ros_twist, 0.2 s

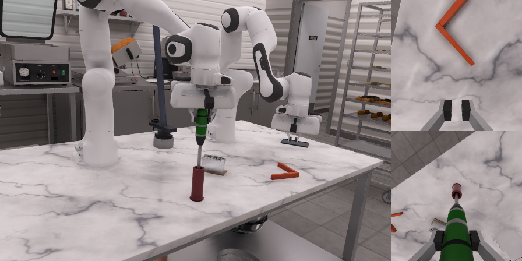R 548 -233 1036, 0 1 -100, -49 -87 -1, 35. L 519 329 891, 0 0 -100, -86 -50 0, 14. Camera 1328 -910 1257, -74 62 -25, 63 77 6

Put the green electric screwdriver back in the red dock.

right_twist: {linear: {x: 0.003, y: -0.003, z: -0.121}, angular: {x: 0.00, y: 0.00, z: 0.00}}
right_gripper: {position: 0.000}
left_twist: {linear: {x: 0.000, y: 0.000, z: 0.000}, angular: {x: 0.00, y: 0.00, z: 0.00}}
left_gripper: {position: 0.014}
